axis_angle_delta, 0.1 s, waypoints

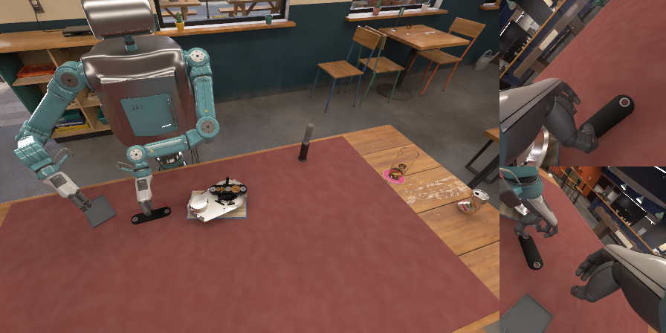R 459 -267 156, 8 10 -99, 84 53 12, 20, tips 15 29 125, 24 64 125, 6 65 125. L 462 -69 63, -2 -1 -100, -100 -4 2, 30, tips 16 -16 107, 16 -79 108, 6 -44 74. Base. Camera 1102 160 850, -67 21 -71, 29 96 1

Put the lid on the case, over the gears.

right position: -0.1 -0.2 0.0; rotation: 0.24 -0.70 0.67 0.7; gripper: 2.1; thumb: 0.0 0.0 0.0; index: 0.0 0.0 0.0; middle: 0.0 0.0 0.0
left position: 0.0 -0.9 -0.4; rotation: 0.38 -0.90 -0.21 0.9; gripper: 3.0; thumb: 0.0 0.0 0.0; index: 0.1 0.0 0.0; middle: 0.0 0.0 -0.1
base: 0.0 0.1 0.0
